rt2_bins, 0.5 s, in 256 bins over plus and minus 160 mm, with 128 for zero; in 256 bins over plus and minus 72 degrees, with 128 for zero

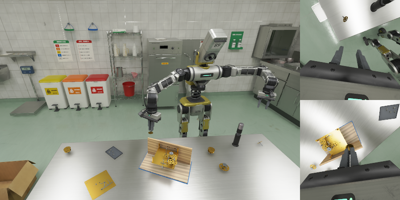R 477 -563 1043, 4 -4 -100, -72 -70 0, 5. L 393 348 1048, 0 0 -100, -68 -73 0, 41. Base. Camera 1278 -735 1650, -88 18 -44, 21 98 0

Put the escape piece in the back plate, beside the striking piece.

0 110 113 128 128 128 124 255 139 116 128 128 128 124 161 144 130 147
